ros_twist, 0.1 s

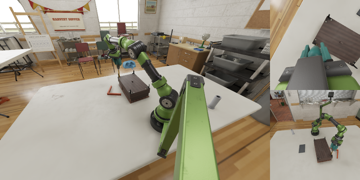R 494 -262 249, 0 -37 -93, -100 0 -1, 39. Camera 16 421 561, 33 -73 -60, -91 -41 0

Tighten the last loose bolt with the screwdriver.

twist: {linear: {x: 0.000, y: 0.000, z: 0.000}, angular: {x: 0.00, y: 0.00, z: 0.00}}
gripper: {position: 0.000}
